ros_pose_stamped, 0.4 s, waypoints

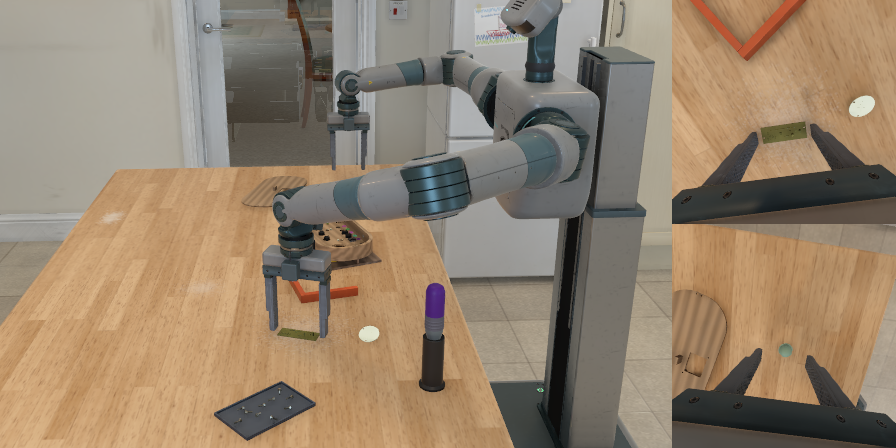R 455 -622 825, 0 1 -100, -100 0 0, 80. L 600 333 779, 0 0 -100, -94 33 0, 96. Base. Camera 562 1777 1562, -3 -93 -36, -100 3 -1
right_pose: {position: {x: 0.4545, y: -0.6221, z: 0.8248}, orientation: {x: -0.706, y: 0.708, z: 0.002, w: 0.004}}
right_gripper: {position: 0.0799}
left_pose: {position: {x: 0.6001, y: 0.3331, z: 0.7789}, orientation: {x: -0.578, y: 0.816, z: 0.001, w: 0.001}}
left_gripper: {position: 0.0961}
base: {forward: 0.0000, left: 0.0000, turn_left: 0.000}

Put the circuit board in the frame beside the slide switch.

left_pose: {position: {x: 0.5998, y: 0.3328, z: 0.7701}, orientation: {x: -0.579, y: 0.816, z: 0.001, w: 0.001}}
base: {forward: 0.0002, left: 0.0000, turn_left: 0.000}
